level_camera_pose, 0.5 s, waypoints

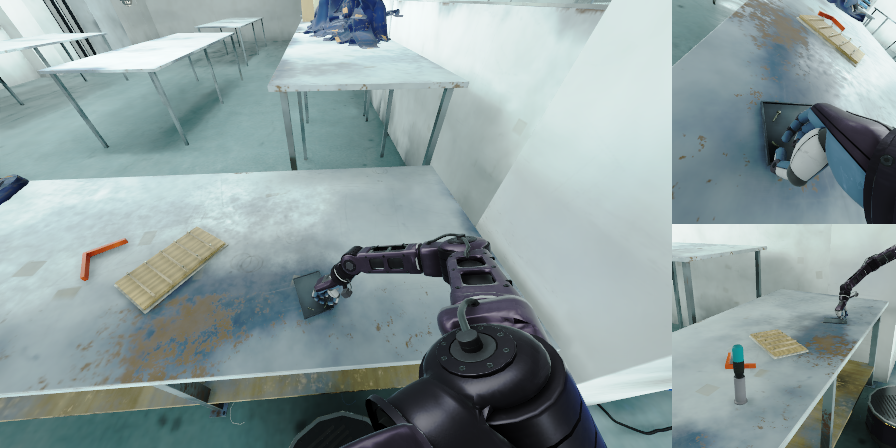R -30 683 338, 9 96 -26, -95 16 26, 3, tips 15 28 90, 15 51 91, 5 37 63, -8 34 55, -18 33 50. Base. Head -34 44. Camera 693, 0 70 71, 100 0 0
R493671335509596474405516526003t500500500i500500500m500500500r500500500l500500500 B500500500 E500500

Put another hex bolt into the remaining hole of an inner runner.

R492673334509596474404516523003t500501500m500499500
